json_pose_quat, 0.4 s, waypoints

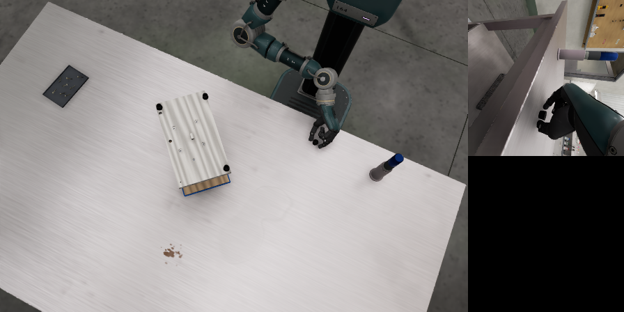R 389 87 12, 74 -20 -65, 26 96 0, 14, tips 15 27 124, 15 67 126, 6 43 74, -10 40 66, -21 39 60. Base. Camera 943 26 1310, -28 -13 -95, -44 90 1
{"arm": {"position": [0.389, 0.087, 0.012], "rotation": [0.417, 0.122, 0.899, -0.055], "gripper": 0.014, "thumb": [0.015, 0.027, 0.124], "index": [0.015, 0.067, 0.126], "middle": [0.006, 0.043, 0.074], "ring": [-0.010, 0.040, 0.066], "little": [-0.021, 0.039, 0.060]}, "base": [0.000, 0.000, 0.000]}

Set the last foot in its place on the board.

{"arm": {"position": [0.389, 0.086, 0.012], "rotation": [0.416, 0.122, 0.899, -0.055], "gripper": 0.000, "thumb": [0.015, 0.033, 0.124], "index": [0.016, 0.056, 0.126], "middle": [0.006, 0.044, 0.074], "ring": [-0.010, 0.040, 0.065]}}
